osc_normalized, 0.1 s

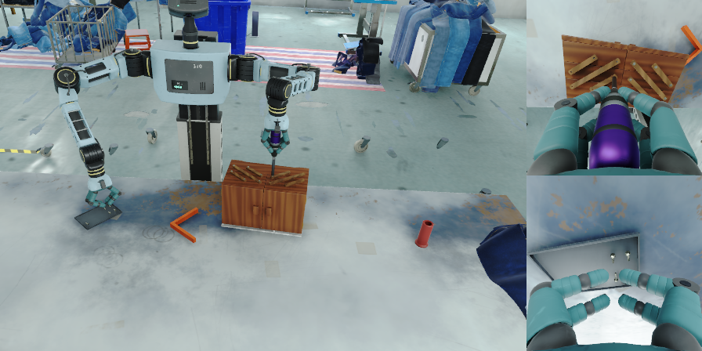R 488 -288 787, 20 16 -97, -63 78 0, 10, tips 19 -13 109, 19 13 109, -19 13 109, -19 -13 109. L 484 352 1085, 0 0 -100, 0 -100 0, 9, tips 18 12 129, 19 -12 130, -19 -6 129, -19 6 130. Base. Camera 1777 289 1832, -83 2 -56, -1 100 5

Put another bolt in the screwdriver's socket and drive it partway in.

[0.000, 0.000, 0.000, 0.000, 0.000, 0.000, 0.82, 0.000, 0.000, 0.000, 0.000, 0.000, 0.000, 0.000, 0.000, 0.000, 0.000, 0.000, 0.000, 0.000, -0.001, -0.004, 0.000, 0.000, 0.000, 1.00, 0.000, 0.000, 0.000, 0.000, 0.000, 0.000, 0.000, 0.000, 0.000, 0.000, 0.000, 0.000, 0.000, 0.000, 0.000]
